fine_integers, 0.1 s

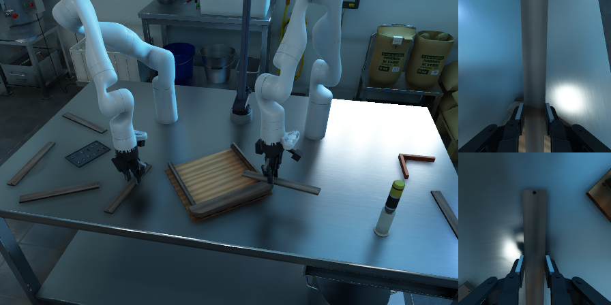R 498 -314 28, 0 0 -100, 16 99 0, 30. L 486 184 108, 7 7 -99, 96 -28 5, 30. Camera 1415 218 914, -78 -15 -61, -19 98 0
49753,-31424,2820,2587,31309,3,3028,48555,18445,10780,-24983,-18711,-1619,3029

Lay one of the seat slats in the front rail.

49760,-31413,2816,2592,31303,-14,2071,48943,15753,10977,-23498,-20690,-1909,2076
